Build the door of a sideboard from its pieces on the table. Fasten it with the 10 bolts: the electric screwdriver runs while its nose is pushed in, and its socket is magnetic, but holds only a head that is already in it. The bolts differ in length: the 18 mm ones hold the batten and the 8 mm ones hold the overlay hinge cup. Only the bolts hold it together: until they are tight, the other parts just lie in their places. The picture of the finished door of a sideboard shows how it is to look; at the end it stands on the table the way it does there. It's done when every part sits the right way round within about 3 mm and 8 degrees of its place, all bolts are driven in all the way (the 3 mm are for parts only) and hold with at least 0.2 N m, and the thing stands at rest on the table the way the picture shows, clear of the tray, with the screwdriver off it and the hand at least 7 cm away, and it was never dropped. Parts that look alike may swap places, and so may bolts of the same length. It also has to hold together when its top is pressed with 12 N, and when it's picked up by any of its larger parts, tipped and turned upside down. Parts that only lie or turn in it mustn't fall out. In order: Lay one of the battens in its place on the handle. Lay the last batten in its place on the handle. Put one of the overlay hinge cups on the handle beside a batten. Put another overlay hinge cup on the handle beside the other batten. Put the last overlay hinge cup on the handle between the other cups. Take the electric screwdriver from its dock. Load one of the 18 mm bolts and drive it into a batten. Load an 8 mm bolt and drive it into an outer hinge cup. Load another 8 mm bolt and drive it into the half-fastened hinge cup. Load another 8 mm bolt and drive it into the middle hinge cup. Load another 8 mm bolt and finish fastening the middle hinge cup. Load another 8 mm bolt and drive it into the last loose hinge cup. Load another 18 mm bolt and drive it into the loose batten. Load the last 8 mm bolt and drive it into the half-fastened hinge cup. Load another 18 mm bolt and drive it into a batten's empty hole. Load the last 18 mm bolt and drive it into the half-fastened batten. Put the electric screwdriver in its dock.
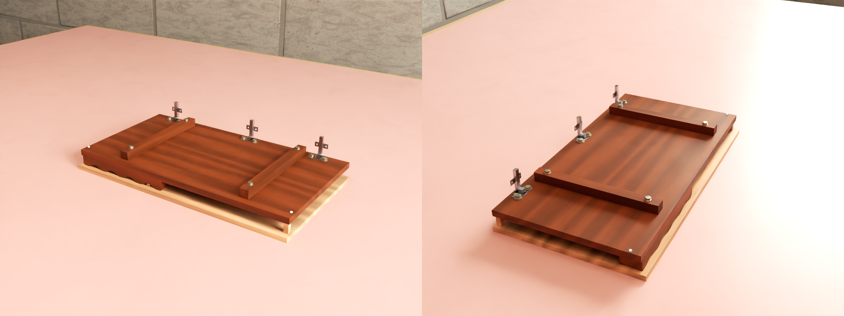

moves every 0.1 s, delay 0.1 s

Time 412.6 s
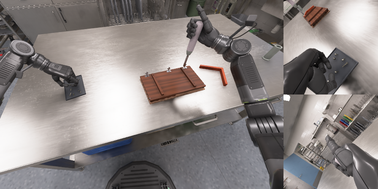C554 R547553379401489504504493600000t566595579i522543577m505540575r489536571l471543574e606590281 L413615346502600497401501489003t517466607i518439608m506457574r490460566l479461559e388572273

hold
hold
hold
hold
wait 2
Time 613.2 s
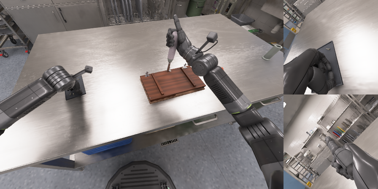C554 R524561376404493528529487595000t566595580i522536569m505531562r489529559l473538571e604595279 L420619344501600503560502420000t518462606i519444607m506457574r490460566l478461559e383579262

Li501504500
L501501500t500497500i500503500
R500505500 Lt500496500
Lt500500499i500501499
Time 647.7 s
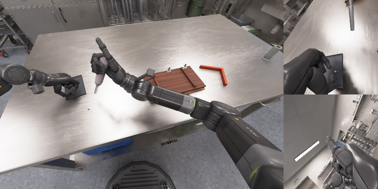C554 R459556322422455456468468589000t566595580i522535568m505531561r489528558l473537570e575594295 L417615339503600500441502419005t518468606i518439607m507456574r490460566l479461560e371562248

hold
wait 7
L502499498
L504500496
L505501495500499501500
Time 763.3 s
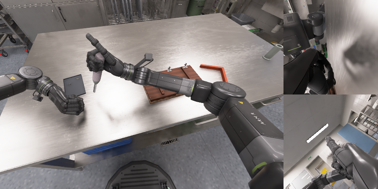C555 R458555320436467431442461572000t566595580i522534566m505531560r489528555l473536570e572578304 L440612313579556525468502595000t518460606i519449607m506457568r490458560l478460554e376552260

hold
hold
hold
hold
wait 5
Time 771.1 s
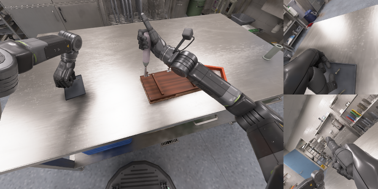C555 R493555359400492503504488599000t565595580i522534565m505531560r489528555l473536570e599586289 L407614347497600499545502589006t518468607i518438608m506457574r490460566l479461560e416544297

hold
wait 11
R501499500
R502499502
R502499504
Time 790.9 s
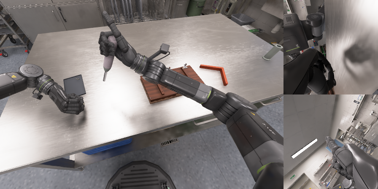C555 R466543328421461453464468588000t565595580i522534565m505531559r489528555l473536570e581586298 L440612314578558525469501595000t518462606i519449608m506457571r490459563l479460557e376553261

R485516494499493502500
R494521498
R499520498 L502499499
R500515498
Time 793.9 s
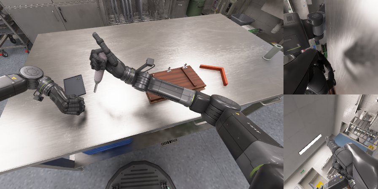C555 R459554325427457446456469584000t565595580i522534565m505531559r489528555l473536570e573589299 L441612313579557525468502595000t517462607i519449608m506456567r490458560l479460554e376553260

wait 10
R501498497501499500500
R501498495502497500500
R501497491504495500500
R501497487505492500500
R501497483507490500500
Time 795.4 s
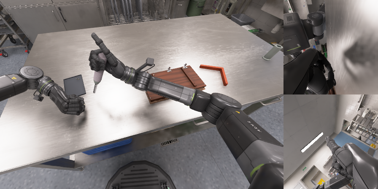C555 R459554323430459442452467581000t565595580i522534565m505531559r489528555l473536570e573588300 L441612313579557525468502595000t517462607i519449608m506456567r490458560l479460554e376553260

R501497479508487500500
R501496476509485501500
R501497476510484500500
R501498477510485500500
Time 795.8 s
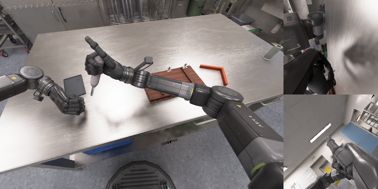C555 R459554314442465426439459568000t565595580i522534565m505531559r489528555l473536570e572582303 L441612313579557525468502595000t517462607i519449608m506456567r490458560l479460554e376553260

R500500479509486500500
R499502480508488500500
R499503482507489500500
R499504485506491500500
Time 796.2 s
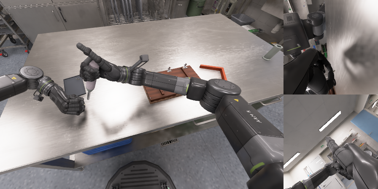C555 R459556305458475413427452549000t565595580i522534565m505531559r489528555l473536570e567576306 L441612313579557525468502595000t517462607i519449608m506456567r490458560l479460554e376553260

R499503488505493500500
R499502491504495500500
R500501494503496500500
R501499495
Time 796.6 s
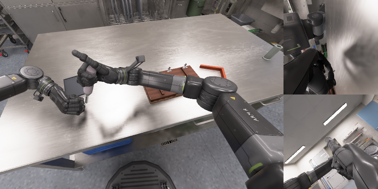C555 R459557302464478409424450542000t565595580i522534565m505531559r489528555l473536570e564575307 L441612313579557525468502595000t517462607i519449608m506456567r490458560l479460554e376553260

hold
hold
hold
hold
R501499499501500501500e497506498
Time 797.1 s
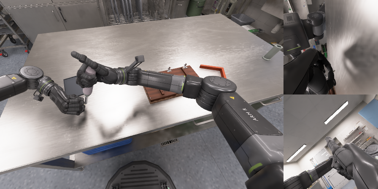C555 R459558301466479408423450540000t565595580i522534565m505531559r489528555l473536570e564574307 L441612313579557525468502595000t517462607i519449608m506456567r490458560l479460554e376553260

hold
hold
R501498499 L501498499t500498499
hold
hold
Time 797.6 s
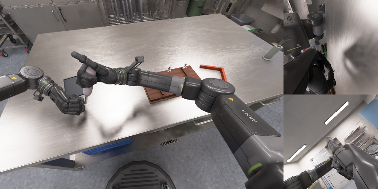C555 R459558301466479408423450540000t565595580i522534565m505531559r489528555l473536570e563576306 L441612313579557525468502595000t517462606i519449608m506456567r490458560l479460554e376553260

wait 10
R502499502500498501500
R503500506498495502500
R503501507497494502500
R502502504
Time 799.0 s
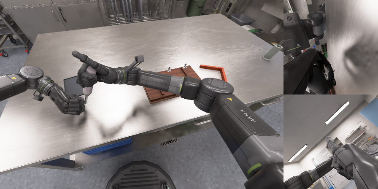C555 R459558302469477408423449539000t565595580i522534565m505531559r489528555l473536570e562576306 L441612313579557525468502595000t517462606i519449608m506456567r490458560l479460554e376553260

R500502500500498501500
R500501499
R500500498
R500500499
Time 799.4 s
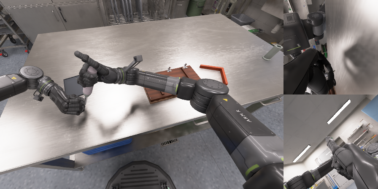C555 R460559303472475407422449537000t565595580i522534565m505531559r489528555l473536570e559577306 L441612313579557525468502595000t517462606i519449608m506456567r490458560l479460554e376553260

hold
hold
R501498500
R500498500
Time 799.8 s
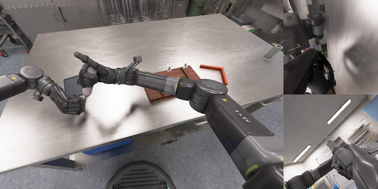C555 R459560303473475407422449537000t565595580i522534565m505531559r489528555l473536570e558577306 L441612313579557525468502595000t517462606i519449608m506456567r490458560l479460554e376553260

hold
R500498500
R500498500501500500500
R499497502500500499500
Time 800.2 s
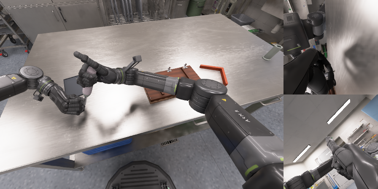C555 R459560304473475407422450537000t565595580i522534565m505531559r489528555l473536570e558577306 L441612313579557525468502595000t517462606i519449608m506456567r490458560l479460554e376553260

R498496503499499499500
R497496505499499498500
R496496505498498498500
R496496505498499497500
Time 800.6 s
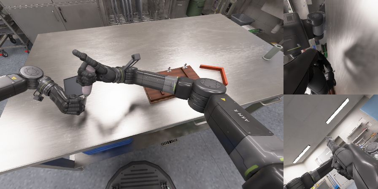C555 R458559305473473407420452537000t565595580i522534565m505531559r489528555l473536570e557576306 L441612313579557525468502595000t517462606i519449608m506456567r490458560l479460554e376553260

R496496504498499498500
R498497503499499498500
R499497501
hold
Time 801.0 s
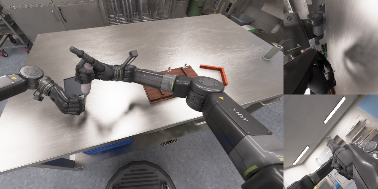C555 R456558307474471408418457537000t565595580i522534565m505531559r489528555l473536570e555575307 L441612313579557525468502595000t518462607i519449608m506456567r490458560l479460554e376553260

R501497499
R502495500
R503493500
R504492500
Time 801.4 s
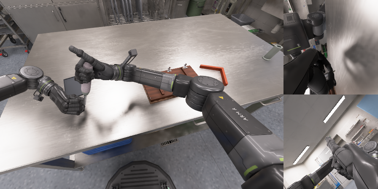C555 R456558308474471408417458537000t565595580i522534565m505531559r489528555l473536570e554574307 L441612313579556525468502595000t517462607i519449608m506456567r490458560l479460554e376553260

R505490500
R506488500
R507487502 Lt501496498i500502500
R508488505
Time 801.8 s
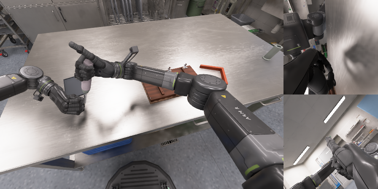C555 R457555308474471408417458537000t565595580i522534565m505531559r489528555l473536570e556573307 L441612313579557525468502595000t517462607i520451607m506456567r490458560l479460554e376553260

R510491508 L501499499i500501499
R512494513
R513500515502501501500 Lt500497499
R515506516503501503500
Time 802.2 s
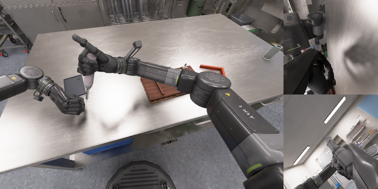C555 R460552312474471408417457537000t565595580i522534565m505531559r489528555l473536570e558571308 L441612313579557525468502595000t517461606i519450607m506456567r490458560l479460554e376553260

R515511514504502504500
R513512511505502505500
R510509508504502504500
R507506505503501503500
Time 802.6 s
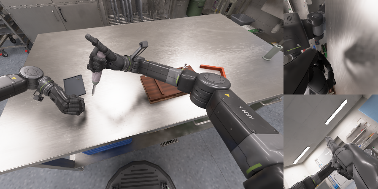C555 R465556318473474408420453537000t565595580i522534565m505531559r489528555l473536570e558572308 L441612313579557525468502595000t517460606i519450607m506456567r490458560l479460554e376553260

R505503502
hold
hold
R501498499
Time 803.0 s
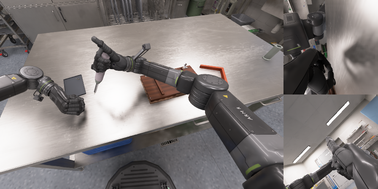C555 R467558319472475407422450537000t565595580i522534565m505531559r489528555l473536570e557573307 L441612313579557525468502595000t517460606i519450607m506456567r490458560l479460554e376553260

hold
hold
hold
hold
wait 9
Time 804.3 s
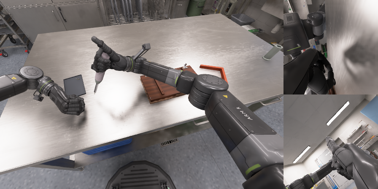C555 R467558320472475407422450537000t565595580i522534565m505531559r489528555l473536570e557573307 L441612313579557525468502595000t517460606i519450607m506456567r490458560l479460554e376553260

hold
hold
hold
hold
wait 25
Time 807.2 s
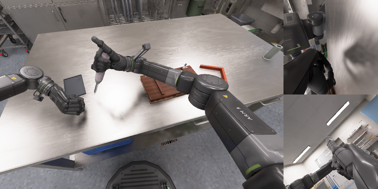C555 R467558320472475407422450537000t565595580i522534565m505531559r489528555l473536570e557573307 L441612313579557525468502595000t517460606i519450607m506456567r490458560l479460554e376553260

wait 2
R501497499
R501492498 L503496501501498499500t501499499i500499500m500500501r500501501l500500501
R503485498 L506493503502496498500t500503500i499494501m500500502r500500502l500500503
R509480500501504499500 L510488505503493497500t500506501i499491501m500499504r500500502
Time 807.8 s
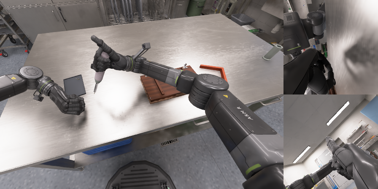C555 R467556320472475407422450537000t565595580i522534565m505531559r489528555l473536570e557573307 L441611314579556527467502594000t517460606i519449607m506456568r490459560l479460555e376553260

R516479502500508497500 L514485507503490496500t500506501i499491501r500500502l500500503
R525482504499513495500 L518480511504486494500t500504500m500500502r500500502
R530487505497515494500 L520477514505484493500m500500502r500500502
R533489506497517492500 L519474518505482492500r500500502l500501501
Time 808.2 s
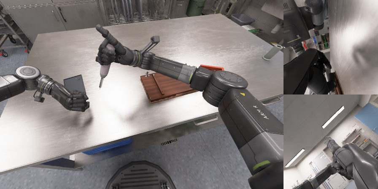C555 R473550321460475412424454547000t565595580i522534565m505531559r489528555l473536570e569570308 L447605318577549541453500588004t517466607i518440608m507456572r490459563l479460558e374553257

R533489505497518492500 L517473520504481492500m500500502r500500502
R534489504497519492500 L515472522503481491500
R534490503497519492500 L513471521503481491500m500501501r500501501l501500501
R535490503497519491500 L510470522502481491500r500501501
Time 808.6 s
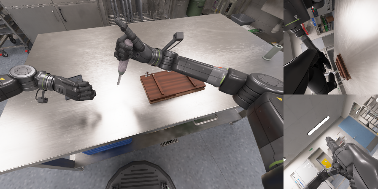C555 R485546324437476426434465567000t565595580i522534565m505531559r489528555l473536570e591567302 L453595328569539561433503574004t517467606i518439608m507456573r490459565l478461559e372552253

R535490503498518491500 L508471522501481490500
R535490504498518492500 L505472522501481490500
R534490504497518492500 L503474521500481490500
R534489504497519492500 L500474520499481490500
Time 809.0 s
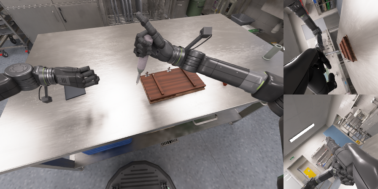C555 R497543327419482445450475583000t565595580i522534565m505531559r489528555l473536570e610562292 L456584338555530578417511554004t517467606i518439608m507456574r490460566l479461560e371553251

R533489504497518492500 L497475519499482490500
R530491504498516492500 L494476518498482490500
R526494504498514493500 L492478518497482490500
R520504503498511494500 L490481518496482490500
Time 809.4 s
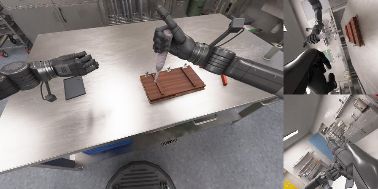C555 R509541330406489466468484593000t565595580i522534565m505531559r489528555l473536570e623556280 L454574346538527589408524532004t517467606i518439608m507456574r490460566l479461560e370553250

R515514502499509495500 L488483517496482489500
R508520500499505497500 L486485516496482489500
R503519499 L484486516495483490500
R500514499 L483487515494483490500
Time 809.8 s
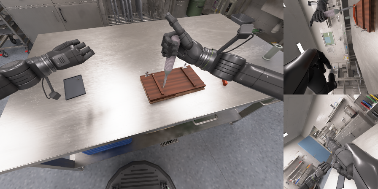C555 R514546331403493477478487597000t565595580i522534565m505531559r489528555l473536570e627557273 L448568354520528594408539507004t517467606i518439608m507456574r490460566l479461560e370556249

R500509499 L483489515494483489500
R500504499 L483492513494483489500
L482495512493484489500
L482497511492484489500
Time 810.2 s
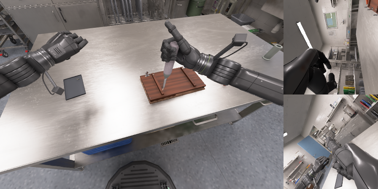C555 R514550332403493476478487597000t565595580i522534565m505531559r489528555l473536570e627560273 L441565361503535594416551483004t517467606i518439608m507456574r490460566l479461560e371560249

L482499511492484489500
R500498499500501499500 L481502510491485489500
L480504508491485489500e504510504
L480507507490485489500
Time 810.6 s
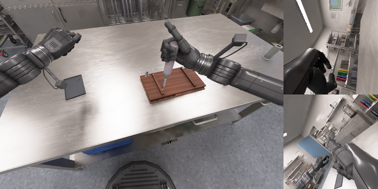C555 R514550332403493477478487597000t565595580i522534565m505531559r489528555l473536570e627560273 L432566365490547588430560461004t517467606i518439608m507456574r490460566l479461560e372563251

L482509506490485490500
L482510506489486490500
L484511505489486489500
L485513503488486489500
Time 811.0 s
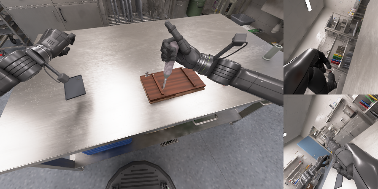C555 R514550332403493477478487597000t565595580i522534565m505531559r489528555l473536570e627560273 L423571369481562576452561437004t517467606i518439608m507456574r490460566l479461560e374566253

L485515501488487490500
L485516499488487490500
L487518498487488489500
L489519498486488489500
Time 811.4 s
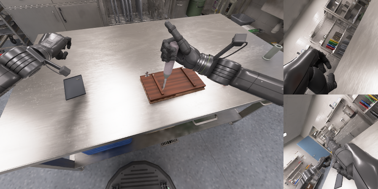C555 R514550332403493477478487597000t565595580i522534565m505531559r489528555l473536570e627560273 L417578369479577560473555421004t517467606i518439608m507456574r490460566l479461560e375567255

L489519498486488490500
L490520497486488490500
L491520496486489490500
L494521495485490490500
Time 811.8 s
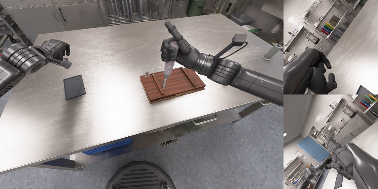C555 R514550332403493477478487597000t565595580i522534565m505531559r489528555l473536570e627560273 L413586368482588544491543410004t517467606i518439608m507456574r490460566l479461560e376568258

L495521494485490490500
L496522493484491490500
L497521493485492491500
L498520493485492492500
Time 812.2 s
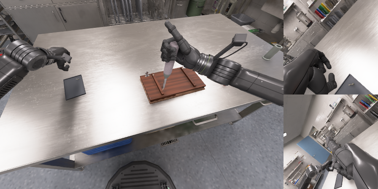C555 R514550332403493477478487597000t565595580i522534565m505531559r489528555l473536570e627560273 L411596365491597523508523403004t517467606i518439608m507456574r490460566l479461560e378569261

L500518494487493493500e506499510
L500520495489495494500
L500523496492496495500
R500499498 L500525497494498497500
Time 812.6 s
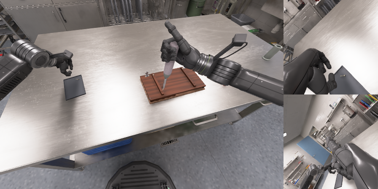C554 R514550332403493477478487597000t565595580i522534565m505531559r489528555l473536570e627560273 L411605363499600506518506402004t517467606i518439608m507456574r490460566l479461560e380569264

L500522499
L500516499
L500509499
hold
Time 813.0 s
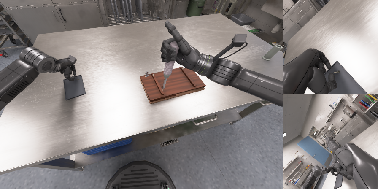C555 R514550332403493477478487597000t565595580i522534565m505531559r489528555l473536570e627560273 L411613362501600502519501402004t517467606i518439608m507456574r490460566l479461560e382572264

L500500499
hold
hold
hold
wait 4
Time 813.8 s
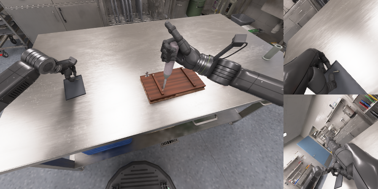C554 R514550332403493477478487597000t565595580i522534565m505531559r489528555l473536570e627560273 L411614362501600502519502402004t517467606i518439608m507456574r490460566l479461560e382573264

hold
hold
hold
hold
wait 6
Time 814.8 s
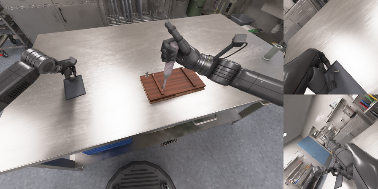C554 R514550332403493477478487597000t565595580i522534565m505531559r489528555l473536570e627560273 L411614362501600502519502402004t517467606i518439608m507456574r490460566l479461560e382573264

hold
hold
hold
hold
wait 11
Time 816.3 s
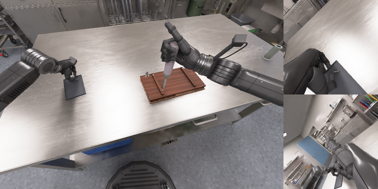C554 R514550332403493477478487597000t565595580i522534565m505531559r489528555l473536570e627560273 L411614362501600502519502402004t517467606i518439608m507456574r490460566l479461560e382573264

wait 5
R499499498
R498500497
R497501495
R498501496
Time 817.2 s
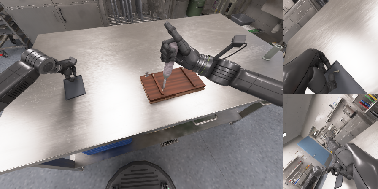C554 R513551331403493477478487597000t565595580i522534565m505531559r489528555l473536570e627560273 L411614362501600502519502402004t517467606i518439608m507456574r490460566l479461560e382573264

R499501497
R500502498
R500502499
R500501499
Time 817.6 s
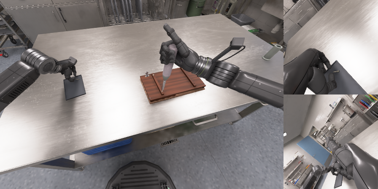C554 R513552331403493477478487597000t565595580i522534565m505531559r489528555l473536570e627562272 L411614362501600502519502402004t517467606i518439608m507456574r490460566l479461560e382573264

R500501499
R500503498
R500504499
R500504499
